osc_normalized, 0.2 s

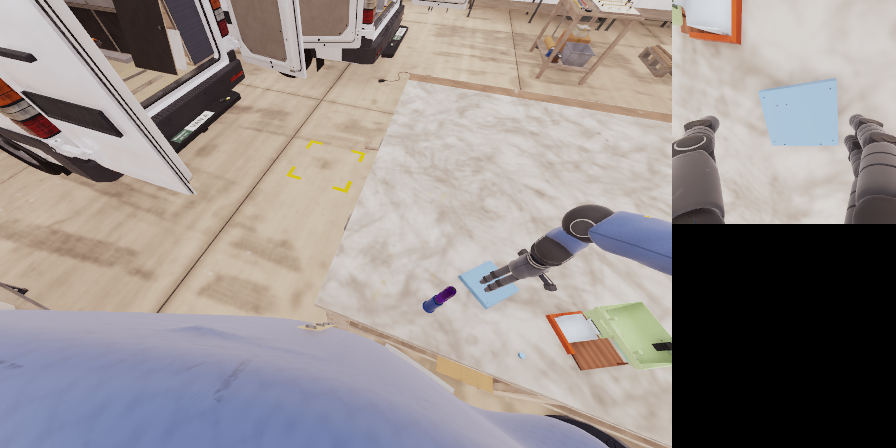R 616 -470 145, 13 -21 -97, -52 82 -25, 152, tips 0 -97 174, 15 95 176, -15 95 176. Base. Head 21 57. Camera 122 17 930, 51 21 -84, 37 -93 -1

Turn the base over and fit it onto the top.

[0.020, 0.021, -0.014, 0.051, 0.018, -0.356, -1.00, 0.000, 0.000, 0.000, 0.000, 0.000, 0.000, 0.000, 0.000, 0.000, 0.000, 0.000, 0.000, 0.000, 0.000]
